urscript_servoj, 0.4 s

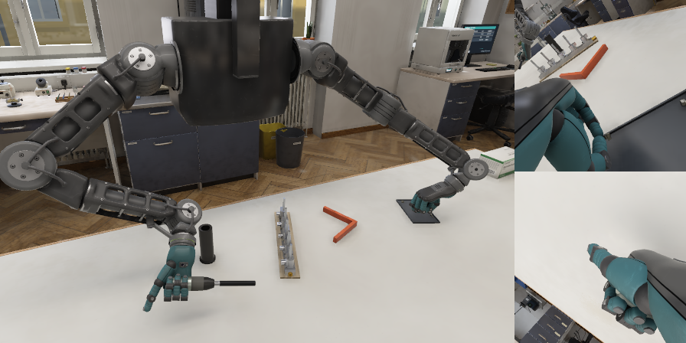R joints 37 59 -104 123 -32 -90 -71, 392 -291 123, 96 -23 17, 13 -20 -97, 0, tips 65 96 80, 22 33 65, 5 31 59, -12 31 63. L joints 1 59 -9 53 97 -101 -141, 277 586 26, -5 -13 -99, 31 94 -14, 0, tips 18 -39 106, 19 -53 108, 7 -43 67, -10 -42 59. Torso joints 416. Base. Camera 903 -335 685, -80 37 -46, 42 91 1
servoj([0.6491, 1.0234, -1.8130, 2.1494, -0.5525, -1.5700, -1.2315]) # right
rq_move(255) # right
set_thumb([0.065, 0.096, 0.080]) # right
set_index([0.022, 0.033, 0.065]) # right
set_middle([0.005, 0.031, 0.059]) # right
set_ring([-0.012, 0.031, 0.063]) # right
servoj([0.0168, 1.0294, -0.1620, 0.9202, 1.6961, -1.7630, -2.4696]) # left
rq_move(255) # left
set_thumb([0.018, -0.039, 0.106]) # left
set_index([0.019, -0.053, 0.108]) # left
set_middle([0.007, -0.043, 0.067]) # left
set_ring([-0.010, -0.042, 0.059]) # left
set_torso([0.416])
set_base([0.000, 0.000, 0.0000])

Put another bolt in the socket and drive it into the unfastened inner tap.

servoj([0.6504, 1.0264, -1.8113, 2.1531, -0.5476, -1.5654, -1.2304]) # right
set_thumb([0.063, 0.096, 0.080]) # right
set_index([0.022, 0.036, 0.062]) # right
set_middle([0.005, 0.035, 0.057]) # right
set_ring([-0.012, 0.034, 0.057]) # right
set_thumb([0.018, -0.041, 0.104]) # left
set_index([0.019, -0.052, 0.107]) # left
set_middle([0.007, -0.044, 0.067]) # left
set_ring([-0.010, -0.041, 0.060]) # left
